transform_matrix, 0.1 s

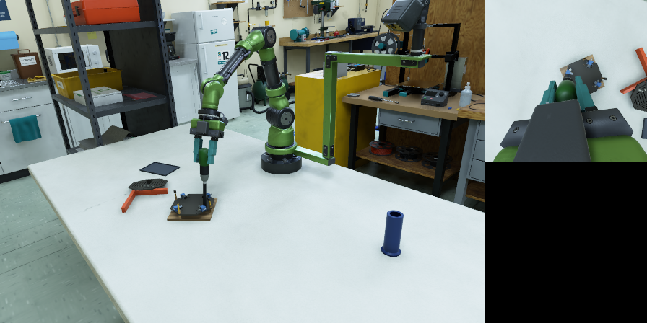R 429 97 189, 37 17 -91, 53 -85 5, 36. Camera 946 965 590, -56 -73 -38, -77 63 -6
matrix: 0.764 0.531 0.368 0.429 0.504 -0.846 0.173 0.097 0.403 0.053 -0.914 0.189; gripper: 0.036

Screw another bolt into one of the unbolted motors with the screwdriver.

matrix: 0.767 0.530 0.363 0.428 0.503 -0.847 0.173 0.097 0.399 0.050 -0.916 0.187; gripper: 0.000
